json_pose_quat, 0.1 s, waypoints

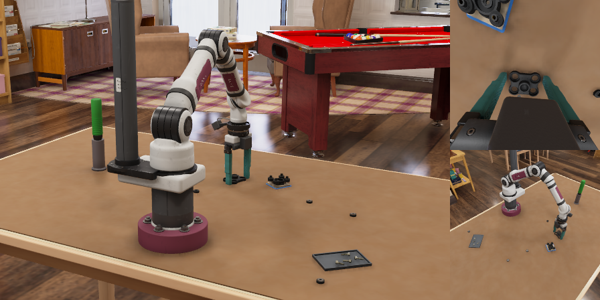R 464 56 13, 0 0 -100, -97 26 0, 70. Camera -1351 -843 701, 85 44 -28, 46 -89 1
{"arm": {"position": [0.464, 0.056, 0.013], "rotation": [0.001, -0.608, 0.794, -0.002], "gripper": 0.070}}

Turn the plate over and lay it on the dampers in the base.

{"arm": {"position": [0.464, 0.056, 0.014], "rotation": [0.000, -0.608, 0.794, -0.001]}}
